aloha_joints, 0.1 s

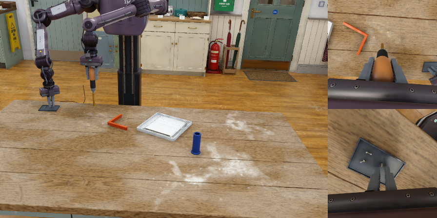R joints 30 71 -84 85 -36 -12 58, 295 -441 28, -1 0 -100, -63 78 1, 10. L joints 96 -12 -112 71 -69 13 -6, 453 -118 285, 0 -1 -100, 0 -100 1, 35. Torso joints 898. Base. Camera 2054 354 862, -91 -4 -42, -6 100 4
[1.673, -0.205, -1.959, 1.231, -1.204, 0.225, -0.111, 0.31, 0.525, 1.248, -1.472, 1.486, -0.633, -0.209, 1.006, 0.09, 0.898, 0.000, 0.000, 0.000]

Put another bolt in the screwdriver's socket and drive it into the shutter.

[1.674, -0.204, -1.958, 1.233, -1.205, 0.226, -0.110, 0.23, 0.512, 1.224, -1.478, 1.454, -0.607, -0.210, 0.987, 0.09, 0.898, 0.000, 0.000, 0.000]
